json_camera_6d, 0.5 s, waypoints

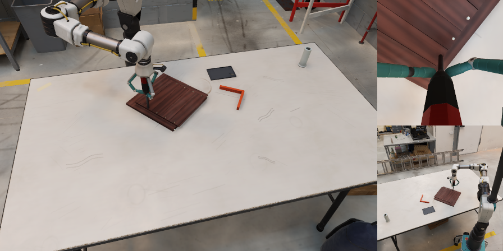R -196 -135 1343, -5 65 76, -52 63 -58, 18, tips 0 -14 166, 14 8 166, -14 8 166. Base. Camera 1783, 1 -66 -76
{"arm": {"position": [-0.196, -0.135, 1.343], "rotation": [0.853, 0.421, -0.308, -0.520, 0.629, -0.578], "gripper": 0.018, "thumb": [0.000, -0.014, 0.166], "index": [0.014, 0.008, 0.166], "middle": [-0.014, 0.008, 0.166]}, "base": [0.000, 0.000, 0.000]}

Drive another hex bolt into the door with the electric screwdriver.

{"arm": {"position": [-0.196, -0.130, 1.349], "rotation": [0.853, 0.420, -0.309, -0.520, 0.630, -0.577], "gripper": 0.003, "thumb": [0.000, -0.005, 0.162], "index": [-0.003, 0.002, 0.156], "middle": [0.005, 0.001, 0.154]}, "base": [0.000, 0.000, 0.000]}
